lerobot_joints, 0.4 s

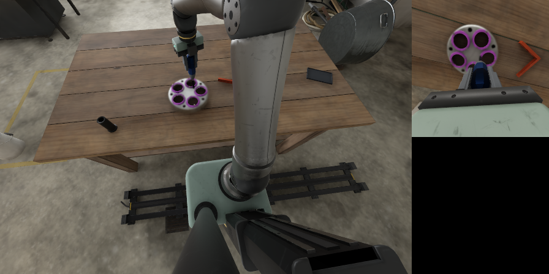R joints -11 22 6 93 -2 66 -2, 541 137 194, 0 0 -100, 34 -94 0, 33. Torso joints 403. Base. Camera -9 142 631, 40 -5 -91, -13 -99 0
{"j1.pos": -11.1, "j2.pos": 21.8, "j3.pos": 5.6, "j4.pos": 92.8, "j5.pos": -2.4, "j6.pos": 65.5, "j7.pos": -2.5, "grip.pos": 30, "t1.pos": 403.1, "forward.pos": 0.0, "left.pos": 0.0, "turn_left.pos": 0.0}

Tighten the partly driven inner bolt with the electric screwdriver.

{"j1.pos": -10.9, "j2.pos": 21.2, "j3.pos": 5.6, "j4.pos": 94.9, "j5.pos": -2.4, "j6.pos": 64.0, "j7.pos": -2.6, "grip.pos": 21, "t1.pos": 403.1, "forward.pos": 0.0, "left.pos": 0.2, "turn_left.pos": 0.0}
